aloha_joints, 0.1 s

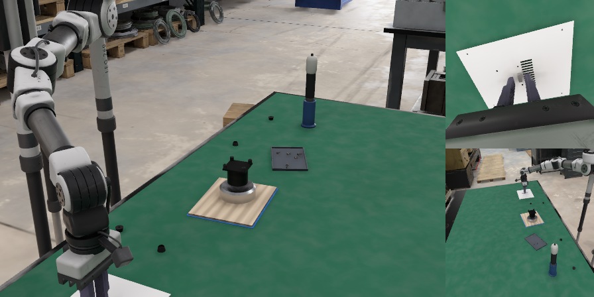R joints 76 84 -107 46 -82 73 -31, 648 -538 38, 0 0 -100, 2 -100 0, 22. Torso joints 683. Base. Camera 1208 -1126 670, -43 81 -40, 88 47 -1
[1.319, 1.473, -1.872, 0.810, -1.431, 1.283, -0.535, 0.20, 0.683, 0.000, 0.000, 0.000]

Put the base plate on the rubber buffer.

[1.306, 1.450, -1.878, 0.784, -1.437, 1.266, -0.546, 0.20, 0.683, 0.000, 0.000, 0.000]
